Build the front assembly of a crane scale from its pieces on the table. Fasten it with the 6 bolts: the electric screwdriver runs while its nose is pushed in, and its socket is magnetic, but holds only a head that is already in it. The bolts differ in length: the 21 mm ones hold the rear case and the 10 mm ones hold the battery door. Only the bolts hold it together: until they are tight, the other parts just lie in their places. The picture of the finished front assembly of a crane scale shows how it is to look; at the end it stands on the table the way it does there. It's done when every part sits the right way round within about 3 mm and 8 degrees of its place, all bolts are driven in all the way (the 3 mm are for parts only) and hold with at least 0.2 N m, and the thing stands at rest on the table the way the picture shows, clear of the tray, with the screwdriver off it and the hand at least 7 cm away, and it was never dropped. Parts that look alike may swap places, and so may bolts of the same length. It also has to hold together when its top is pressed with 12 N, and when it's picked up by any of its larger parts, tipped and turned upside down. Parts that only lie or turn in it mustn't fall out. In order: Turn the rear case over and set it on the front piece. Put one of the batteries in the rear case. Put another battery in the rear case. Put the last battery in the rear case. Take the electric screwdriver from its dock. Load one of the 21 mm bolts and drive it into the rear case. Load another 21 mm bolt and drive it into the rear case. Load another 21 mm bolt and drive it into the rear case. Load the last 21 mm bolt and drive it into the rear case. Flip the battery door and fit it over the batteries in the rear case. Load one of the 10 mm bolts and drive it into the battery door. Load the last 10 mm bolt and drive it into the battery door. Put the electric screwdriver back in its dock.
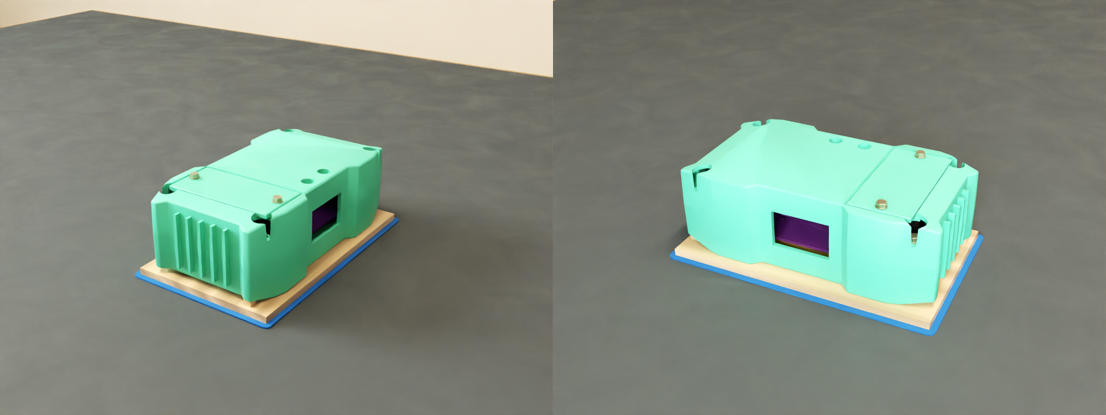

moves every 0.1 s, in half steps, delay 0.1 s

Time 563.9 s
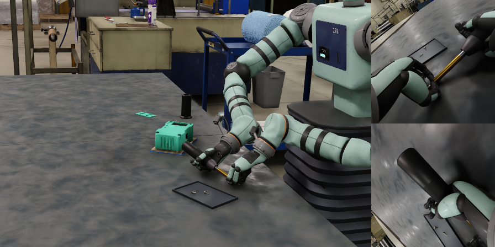C516 R510635610431487428475597506000t513546599i520541604m504529601e546588703 L538646597477596518571504570000t515465588i516455590m506462552e627609564

L501498502t500502500i500498500
L499496503t501503501i500497501
L499494504t501503501i500497500
Lt502503501
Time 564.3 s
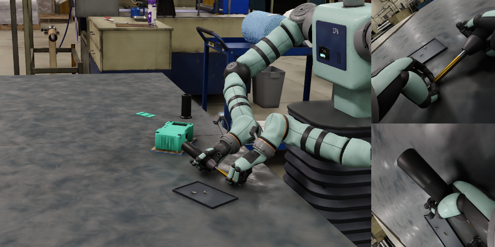C516 R510635610431487429476597506000t513546599i520541604m504529600e546588703 L539646597477596518571504570000t514468587i516452590m506462552e627609564

R504498499
R502498499 L501496502
R501496502 L502494499
R499496504 L502490499
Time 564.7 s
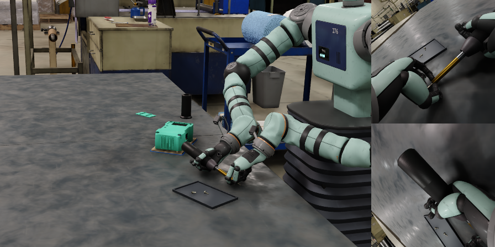C516 R510635610431487429476597506000t513546599i520541604m504529600e546588703 L538646598477596518571504570002t515471588i516450590m506462552e627609564

R496494506 L502490499
R494494508 L501490502t499500501i499499501m500501503
R496492508 L501490502t499501501m500501505
R496492508 L503488501t499502501i499498501
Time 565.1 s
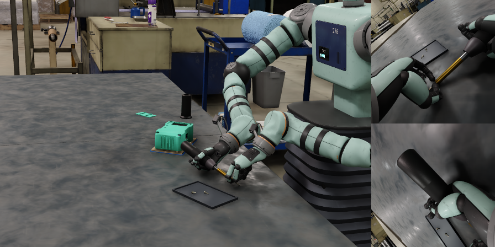C516 R509634611430487429475597506000t513546599i520541604m504529600e546588704 L538644597477596518571504570002t515471589i516450590m506463553e627609564

R493490511 L503488501t500502501m499500505
R492488513 Lt500502501i500499501m499500505
R490486514i499496498
R491488511 Lm500500502
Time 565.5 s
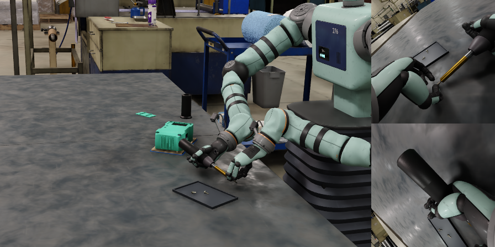C516 R507633613430486430475597506000t513546599i520541604m504529600e545587706 L538643597477596518571504570004t515473590i515448591m505463560e627609564

Rm501506503 Lm500500501
hold
L503496501m500500501
hold
Rm501506504
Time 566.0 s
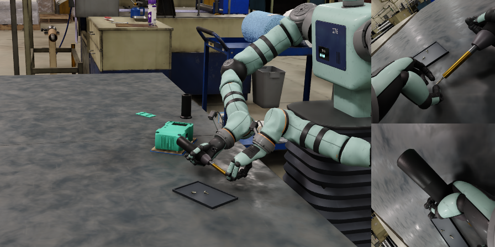C516 R506632614430486430475597506000t513546599i520541604m504529600e544586707 L538643597477596518571504570005t515474590i515448592m505464562e627609564

hold
hold
hold
Rm501505503
hold
hold
hold
hold
Ri498497499
hold
hold
hold
Ri499496498
hold
Ri499496499
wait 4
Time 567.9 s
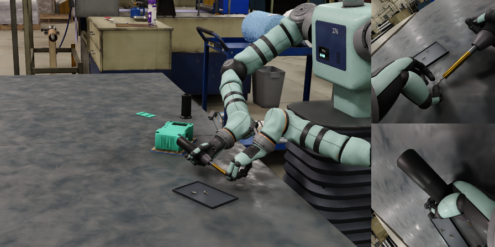C516 R506632614430486430475597506000t513546599i520541604m504529600e544586707 L538643597477596518571504570005t515474590i515448592m505464562e627609564

R497488511503500503500
R493478523507498508500e484482516
R487464542513498513500
R478450562519498519500
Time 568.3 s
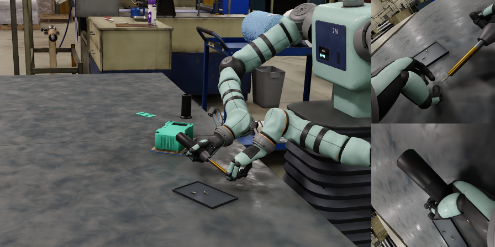C516 R505629617432486428471595509000t513546599i520541604m504529600e542585709 L538643597477596518571504570005t515474590i515448592m505464562e627609564

R474440574522498522500 L497490509501502502500
R469436580523496526500 L490482520501504502500
R468434582526496527500 L481470538503510503500
R470432581526496529500 L473460553504516505500e459498511
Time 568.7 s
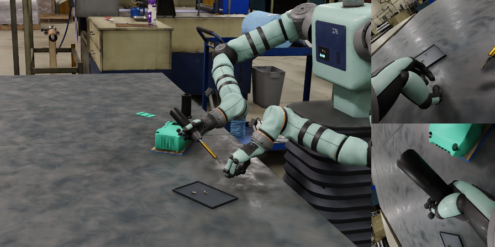C516 R499617633436487424454586523000t513546599i520541604m504529600e537575722 L537641600477595519573504568005t515474590i515448592m505464562e625610565

R472430583527498531500 L464458564504520507500
R475432584527498531500 L457464573507522508500
R477432583527496531500 L454468578509522508500e440492522
R474434582530496532500 L455472580509524508500
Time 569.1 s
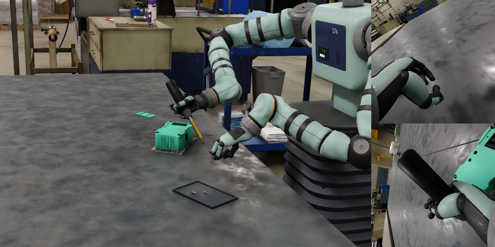C516 R493603651441489420436567538000t513546599i520541604m504529600e534563738 L528633615476593527582505557005t515474590i515448592m505464562e615609569

R475440584530496534500e513436559 L453474581509524508500
R477448585533496536500 L453472581509524508500
R480462587533496536500 L454470578511524507500e440478522
R483474590533496536500m501506504 L455470576511526507500
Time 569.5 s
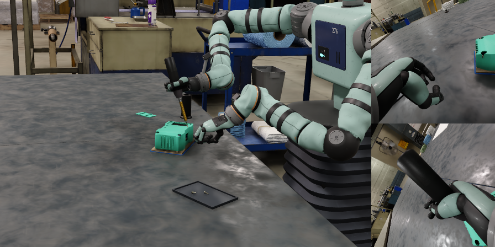C516 R487592670446493416421538548000t513546599i520541604m504529600e537549752 L517627634477590536591507541005t515474590i515448592m505464562e602606575

R487486582530496532500 L453472574511526507500
R490494571526496529500 L452474579511524507500
R493504549517498520500 L453482581511524507500e442466536
R499514521508500510500t500495503 L452492579513524506500
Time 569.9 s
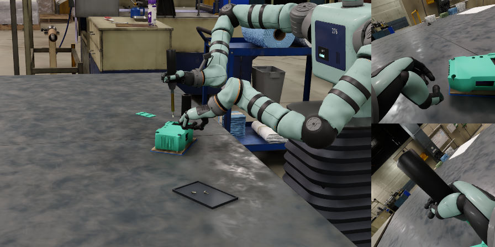C516 R484590687449499414414508550000t513546599i520541604m504529601e544543762 L506622651481586547597508524005t515474590i515448592m505464562e589601582

R502512506503500503500 L456508571512524504500
Rm501505503 L461520561509522503500
L471522547508516504500
L481518532506510504500
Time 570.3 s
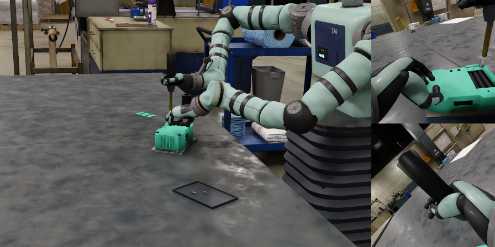C516 R484593689450499414414505550000t513546599i520541604m504529601e544545763 L496625667488582555599510508005t515473590i515448592m505464562e579594591

L490508516
L499500504503502501500
L504498499502500499500
L503498497
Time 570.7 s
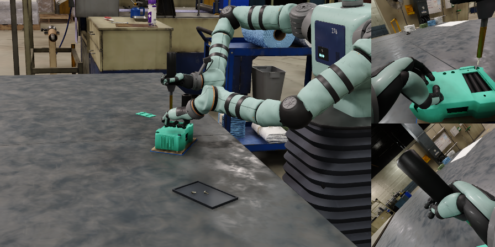C516 R484593689450499414414505550000t513546599i520541604m504529601e544545763 L494627671489581558599511504005t515474590i515448592m505464562e576592595

hold
hold
hold
hold
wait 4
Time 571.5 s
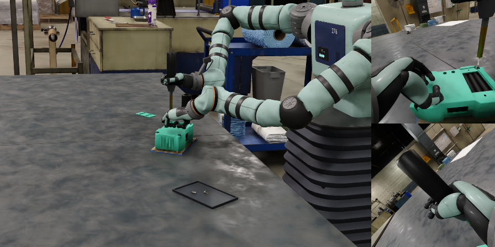C516 R484593689450499414414505550000t513546599i520541604m504529601e544545763 L494628671489581558599511505005t515474590i515448592m505464562e576592595

hold
hold
hold
hold
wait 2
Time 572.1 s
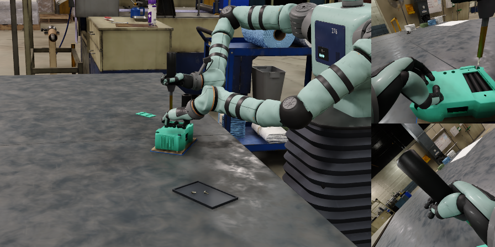C516 R484593689450499414414505550000t513546599i520541604m504529601e544545763 L494628671489581558599511505005t515474590i515448592m505464562e576592595

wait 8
Rm501504503
Ri499497499
hold
hold
hold
hold
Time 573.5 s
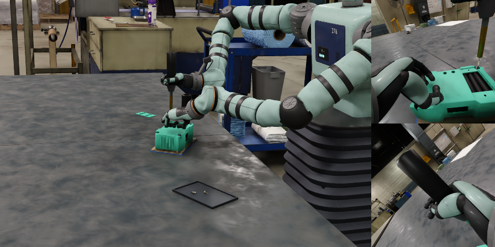C516 R484593689450499414414505550000t513546599i520541604m504529601e544545763 L494628671489581558599511505005t515473590i515448592m505464562e576592595

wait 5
Rm501504502
hold
hold
Rm501505503
hold
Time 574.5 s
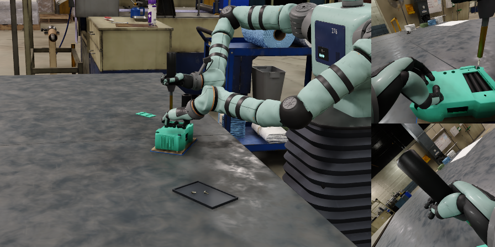C516 R484593689450499414414505550000t513546599i520541604m504529600e544545763 L494628671489581558599511505005t515473590i515448592m505464562e576592595

hold
hold
hold
hold
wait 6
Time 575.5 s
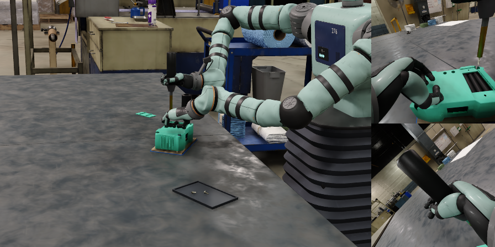C516 R484593689450499414414505550000t513546599i520541604m504529601e544545763 L494628671489581558599511505005t515474590i515448592m505464562e576592595

Rm501505503
hold
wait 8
R503498497
R503504495
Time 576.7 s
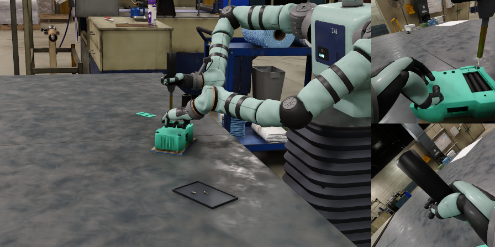C516 R484593689450499414414505550000t513546599i520542604m504529601e544545763 L494628671489581558599511505005t515473590i515448592m505464562e576592595

R503508495
R503508497e492506488
R505508496
R503508497
